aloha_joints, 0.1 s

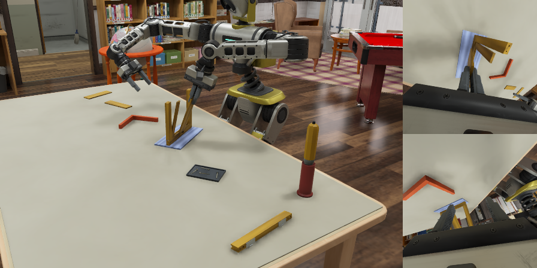R joints 101 64 -119 84 -37 83 86, 404 -286 139, -29 65 -70, -96 -25 16, 71. L joints 101 48 -100 106 -80 67 -99, 464 134 178, 15 -31 -94, 38 -86 35, 5. Torso joints 357. Base. Camera 1366 1156 613, -63 -68 -39, -73 68 0
[1.761, 0.838, -1.738, 1.847, -1.402, 1.164, -1.735, 0.04, 1.770, 1.123, -2.069, 1.459, -0.654, 1.445, 1.495, 0.65, 0.357, 0.000, 0.000, 0.000]

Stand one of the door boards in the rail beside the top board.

[1.749, 0.807, -1.740, 1.830, -1.414, 1.151, -1.719, 0.00, 1.770, 1.157, -2.074, 1.384, -0.758, 1.458, 1.418, 0.65, 0.357, 0.000, 0.000, 0.000]
